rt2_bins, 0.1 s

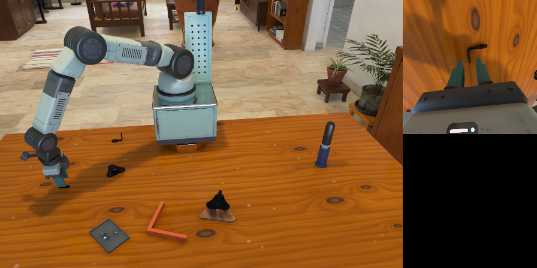R 266 -470 49, -25 -1 -97, -97 -4 25, 29. Camera 1198 -45 817, -83 8 -55, 10 99 -1

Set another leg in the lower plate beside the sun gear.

0 127 128 122 128 128 128 221
